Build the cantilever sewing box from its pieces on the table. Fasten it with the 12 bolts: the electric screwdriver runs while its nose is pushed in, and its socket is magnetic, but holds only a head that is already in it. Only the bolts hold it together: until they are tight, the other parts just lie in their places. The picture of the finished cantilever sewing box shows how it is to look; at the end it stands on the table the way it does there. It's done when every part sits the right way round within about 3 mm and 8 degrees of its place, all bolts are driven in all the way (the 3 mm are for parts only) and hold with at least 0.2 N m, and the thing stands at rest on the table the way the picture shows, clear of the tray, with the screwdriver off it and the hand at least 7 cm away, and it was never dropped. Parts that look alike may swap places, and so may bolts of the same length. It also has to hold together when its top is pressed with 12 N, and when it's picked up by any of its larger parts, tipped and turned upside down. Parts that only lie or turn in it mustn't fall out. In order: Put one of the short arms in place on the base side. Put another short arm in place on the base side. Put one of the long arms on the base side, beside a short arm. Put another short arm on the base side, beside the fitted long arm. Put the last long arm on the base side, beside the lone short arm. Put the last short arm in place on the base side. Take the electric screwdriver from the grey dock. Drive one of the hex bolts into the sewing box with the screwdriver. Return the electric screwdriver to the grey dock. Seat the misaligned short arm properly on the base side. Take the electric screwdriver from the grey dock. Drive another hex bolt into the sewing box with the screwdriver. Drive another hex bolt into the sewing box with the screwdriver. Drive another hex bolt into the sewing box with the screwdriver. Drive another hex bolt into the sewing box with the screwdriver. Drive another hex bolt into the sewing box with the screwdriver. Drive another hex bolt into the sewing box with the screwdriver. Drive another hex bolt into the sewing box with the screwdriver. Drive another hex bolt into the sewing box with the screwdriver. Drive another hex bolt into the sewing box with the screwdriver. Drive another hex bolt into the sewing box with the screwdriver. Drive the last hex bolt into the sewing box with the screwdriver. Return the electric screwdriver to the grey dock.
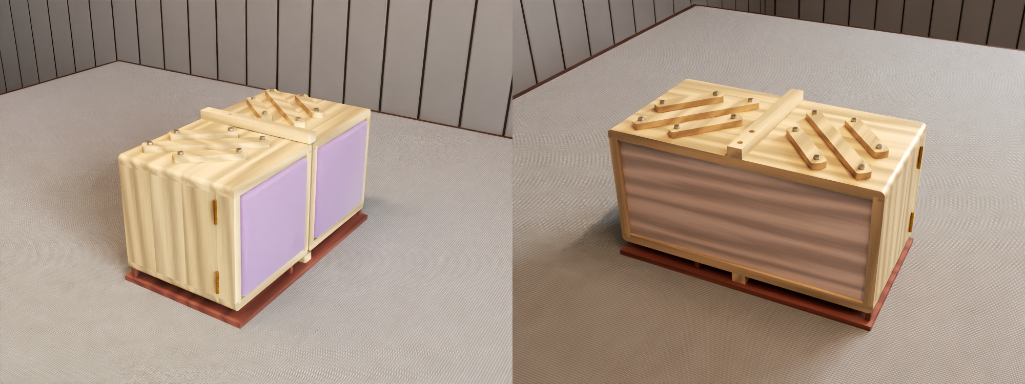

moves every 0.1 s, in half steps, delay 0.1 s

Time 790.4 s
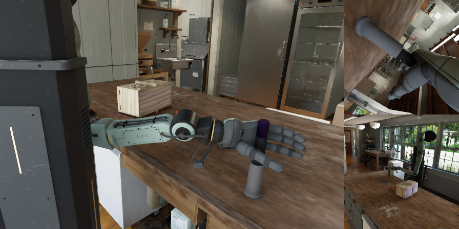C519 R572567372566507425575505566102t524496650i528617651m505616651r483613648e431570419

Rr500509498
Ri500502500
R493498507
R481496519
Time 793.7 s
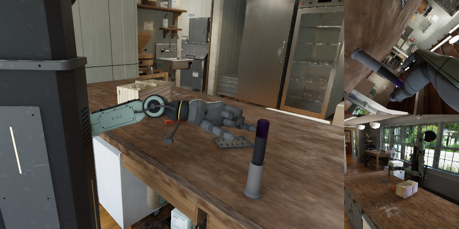C519 R551561396566507426574505567064t520498649i520609650m508552590r487548580e408571423

Rt500510500i500489493
Rt501509498i501490487
Rt500509494i502491484
Rt501510487i501497492
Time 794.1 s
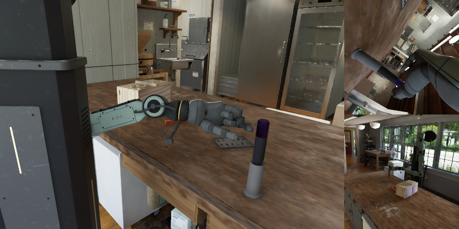C519 R551561396566507426574505567044t520510648i520594640m508552590r487548580e408571423

Rt501510483i501496493
Rt501505490i501497496
Rt501504492
Rt500502500i500499500
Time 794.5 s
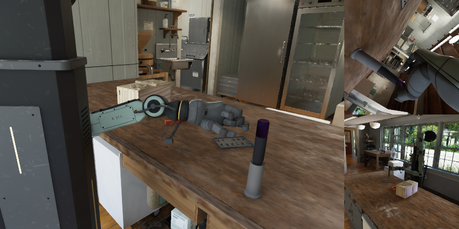C519 R551561396566507426574505567030t521521632i522589630m508552590r487548580e408571423

Rt501508498i501494498m500500497r500500497
Rt501512497i502489496m500499496r500500496
Rt501511495i502490497m500500496
Rt500495499i499506502m500500503r500500503
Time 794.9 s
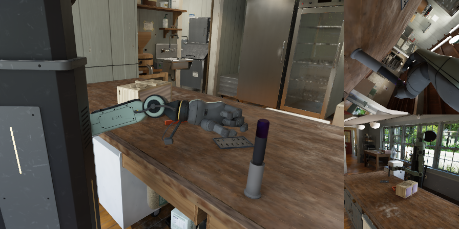C519 R551561396566507426574505567016t522531629i523580627m508552586r487548577e408571423

hold
Rr500500503
Rt500497500
hold
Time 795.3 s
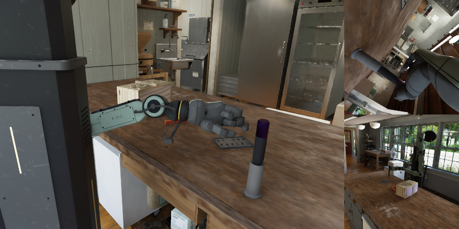C519 R551561396566507426574505567027t522524629i522589630m508552590r487548580e408571423

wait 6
R501500506t500501500i500499500
R506498518502502504500t500503499i500497499m500500498r500500498
R510496537507504507500t500507499i501493498m500500496r500500496
R515494563513506510500t501512497i502488496
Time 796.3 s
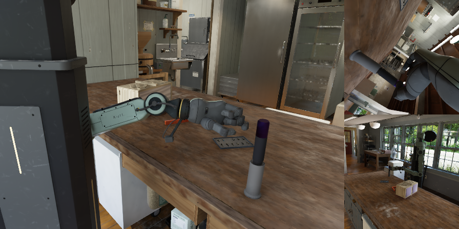C519 R552561398565509425575505566024t522526628i522587630m508552589r487548579e409571423

R520494585517506515500t501512498i502489497m500500496r500500496
R523492595520508517500t501514496i502488496m500500496r500500497
R527490597520508517500t501509498i501493499m500500496r500500497
R527492597520508517500t501506499i501494500m500500496r500501497
